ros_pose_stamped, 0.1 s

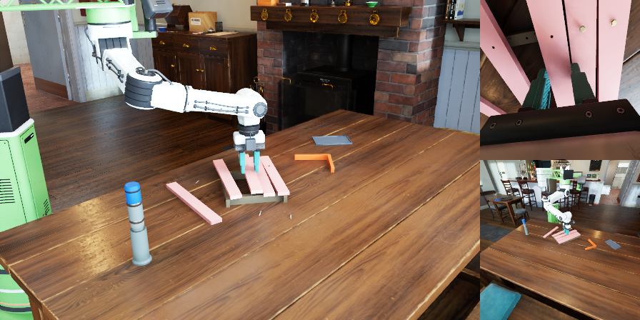R 764 -232 57, -1 0 -100, 100 5 -1, 34. Base. Camera 640 -1607 625, 6 93 -36, 100 -8 -3
pose: {position: {x: 0.7642, y: -0.2316, z: 0.0567}, orientation: {x: -0.691, y: -0.723, z: 0.001, w: 0.003}}
gripper: {position: 0.0341}
base: {forward: 0.0000, left: 0.0000, turn_left: 0.000}

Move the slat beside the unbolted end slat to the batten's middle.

pose: {position: {x: 0.7643, y: -0.2317, z: 0.0523}, orientation: {x: -0.691, y: -0.723, z: 0.001, w: 0.003}}
gripper: {position: 0.0003}
base: {forward: 0.0001, left: 0.0000, turn_left: 0.000}
